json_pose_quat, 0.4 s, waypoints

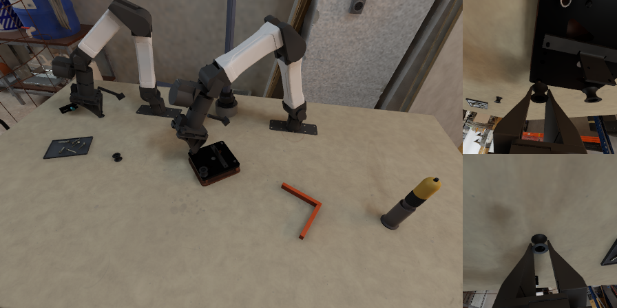R 140 -535 20, 10 -30 -95, 95 32 0, 26. L 323 -52 68, 32 -38 -87, 79 61 2, 26. Camera 841 160 618, -68 -11 -73, -17 99 1
{"right": {"position": [0.140, -0.535, 0.020], "rotation": [0.130, 0.576, 0.801, -0.093], "gripper": 0.026}, "left": {"position": [0.323, -0.052, 0.068], "rotation": [0.234, 0.430, 0.866, -0.103], "gripper": 0.026}}

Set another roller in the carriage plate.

{"right": {"gripper": 0.016}, "left": {"position": [0.321, -0.052, 0.060], "rotation": [0.228, 0.416, 0.874, -0.105], "gripper": 0.016}}
